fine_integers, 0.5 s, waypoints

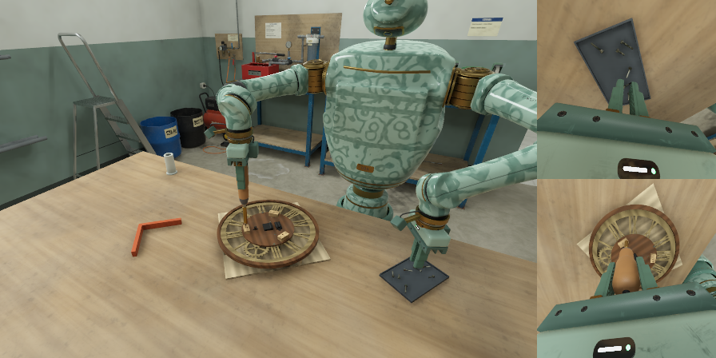R 554 -247 198, 0 0 -100, -92 -40 0, 35. L 456 215 42, 1 0 -100, -88 -48 -1, 12. Base. Camera 1099 160 578, -75 -45 -49, -51 86 -1
55439,-24735,19765,-26270,17194,83,3454,45553,21548,4235,-26986,15945,-95,1172,0,0,0

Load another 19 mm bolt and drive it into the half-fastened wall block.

55395,-24700,18873,-26259,17187,79,2428,45543,21555,4242,-26985,15945,-97,1172,1,6,0
